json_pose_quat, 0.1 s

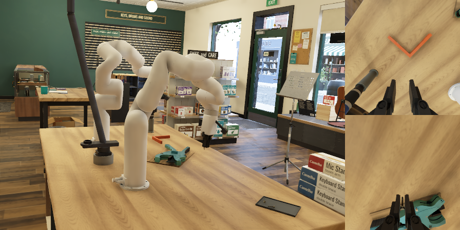R 516 -140 871, -11 -3 -99, -85 -51 11, 8. L 431 431 963, 0 0 -100, -69 -72 0, 26. Camera -349 -1552 1293, 42 89 -17, 91 -41 6
{"right": {"position": [0.516, -0.140, 0.871], "rotation": [0.040, 0.869, -0.492, -0.042], "gripper": 0.008}, "left": {"position": [0.431, 0.431, 0.963], "rotation": [0.001, -0.928, 0.373, -0.002], "gripper": 0.026}}

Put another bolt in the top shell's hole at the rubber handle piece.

{"right": {"position": [0.512, -0.086, 0.873], "rotation": [0.000, 0.875, -0.477, -0.081], "gripper": 0.006}}
